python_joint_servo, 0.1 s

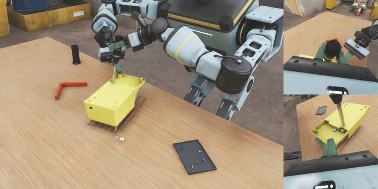R joints 130 77 -113 126 -50 26 123, 450 -192 128, 29 82 -49, 95 -32 1, 0. L joints 114 15 -74 112 -136 52 34, 502 -152 263, 47 -79 -39, -88 -43 -19, 33. Torso joints 332. Base. Camera 1160 668 656, -61 -61 -51, -71 70 0
right.servo_j([2.264, 1.350, -1.971, 2.199, -0.873, 0.450, 2.155])
right.gripper.move(0.000)
left.servo_j([1.989, 0.264, -1.299, 1.951, -2.365, 0.904, 0.587])
left.gripper.move(0.033)
torso.move(0.332)
base.move(0.000, 0.000, 0.000)

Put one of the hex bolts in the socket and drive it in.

right.servo_j([2.261, 1.336, -1.986, 2.189, -0.890, 0.452, 2.170])
left.servo_j([1.990, 0.264, -1.299, 1.943, -2.364, 0.901, 0.581])
left.gripper.move(0.001)
